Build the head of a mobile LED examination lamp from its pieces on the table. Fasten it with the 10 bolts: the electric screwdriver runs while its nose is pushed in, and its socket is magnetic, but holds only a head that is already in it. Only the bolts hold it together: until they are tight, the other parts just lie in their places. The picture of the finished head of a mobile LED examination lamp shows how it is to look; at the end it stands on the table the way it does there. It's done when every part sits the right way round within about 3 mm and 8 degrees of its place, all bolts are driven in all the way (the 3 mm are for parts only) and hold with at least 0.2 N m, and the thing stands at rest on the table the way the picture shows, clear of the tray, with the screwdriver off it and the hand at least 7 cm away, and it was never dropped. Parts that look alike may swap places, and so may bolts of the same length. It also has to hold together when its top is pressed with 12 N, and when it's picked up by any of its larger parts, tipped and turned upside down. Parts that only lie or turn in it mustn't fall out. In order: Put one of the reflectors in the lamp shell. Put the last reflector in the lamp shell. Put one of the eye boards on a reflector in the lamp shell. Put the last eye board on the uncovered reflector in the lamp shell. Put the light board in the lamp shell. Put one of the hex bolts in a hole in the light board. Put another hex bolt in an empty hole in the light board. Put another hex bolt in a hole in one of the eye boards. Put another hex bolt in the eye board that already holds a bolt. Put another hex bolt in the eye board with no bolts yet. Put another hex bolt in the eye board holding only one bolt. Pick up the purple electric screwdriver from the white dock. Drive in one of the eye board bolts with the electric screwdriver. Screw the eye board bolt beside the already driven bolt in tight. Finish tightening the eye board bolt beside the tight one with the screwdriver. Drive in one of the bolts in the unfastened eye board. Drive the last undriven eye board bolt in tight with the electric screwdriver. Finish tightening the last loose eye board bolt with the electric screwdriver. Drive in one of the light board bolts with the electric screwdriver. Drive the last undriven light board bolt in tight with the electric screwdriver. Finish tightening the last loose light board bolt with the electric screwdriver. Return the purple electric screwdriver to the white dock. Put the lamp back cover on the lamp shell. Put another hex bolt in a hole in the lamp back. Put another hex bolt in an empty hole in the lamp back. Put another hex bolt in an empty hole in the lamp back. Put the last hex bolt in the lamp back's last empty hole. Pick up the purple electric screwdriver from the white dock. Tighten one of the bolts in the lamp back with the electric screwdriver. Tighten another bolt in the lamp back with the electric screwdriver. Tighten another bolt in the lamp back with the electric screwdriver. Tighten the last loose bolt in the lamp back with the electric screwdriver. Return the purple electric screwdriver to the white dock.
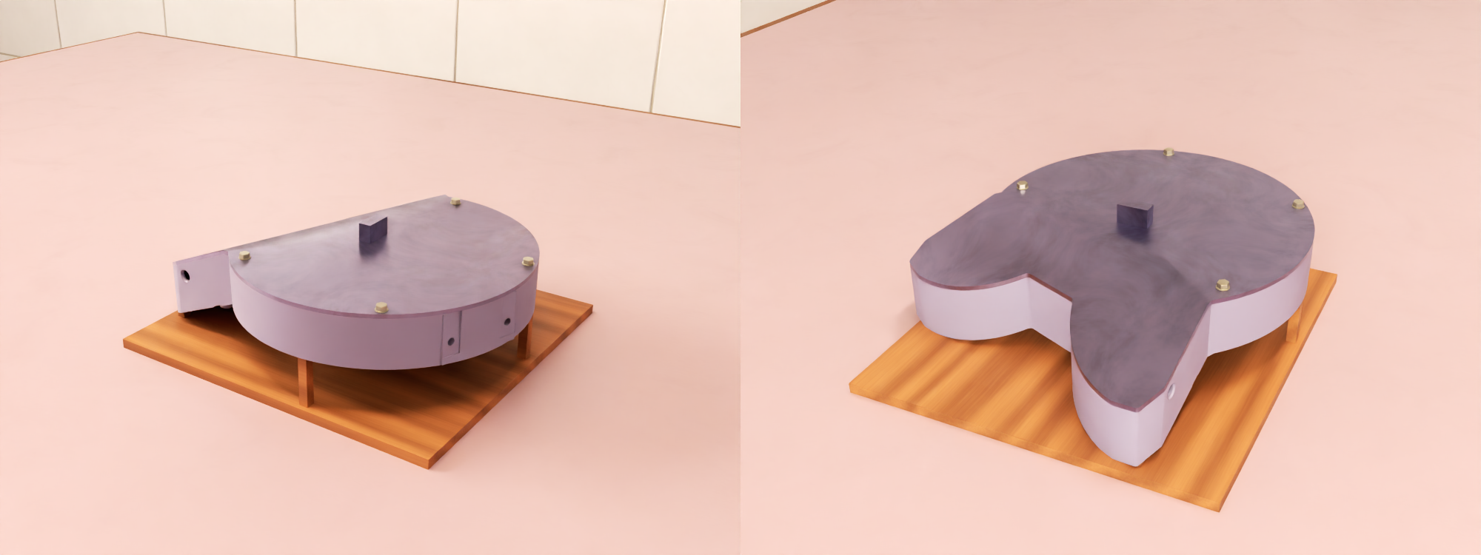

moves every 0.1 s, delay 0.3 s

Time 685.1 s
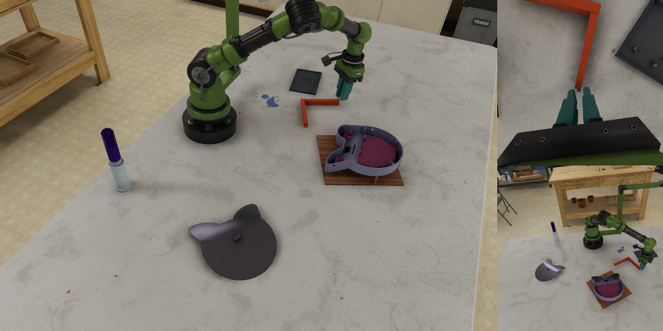C545 R585698534494600498461500592015e537604487

R500499500503500493500
hold
hold
hold
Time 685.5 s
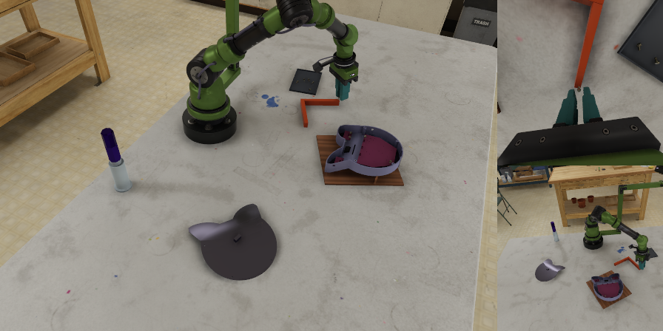C545 R586697534516599506461500592015e531598483

R500500500
hold
hold
hold
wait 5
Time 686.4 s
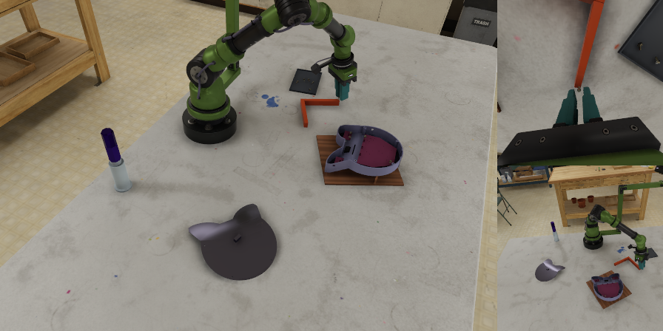C545 R585697534518598507461500592015e530598483

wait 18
R499499500
hold
hold
R500500500500500500492
hold
hold
hold
hold
hold
R500500500500500500497
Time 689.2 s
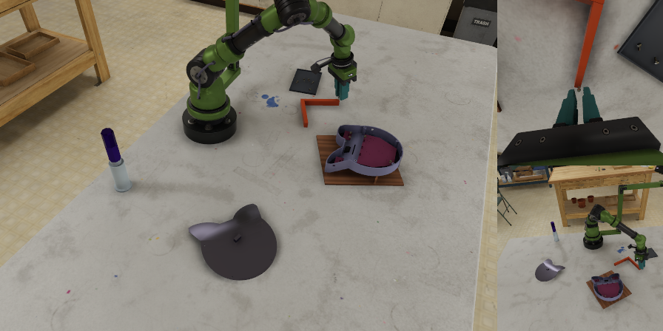C545 R585696534518598507461500592015e530597483

hold
hold
hold
hold
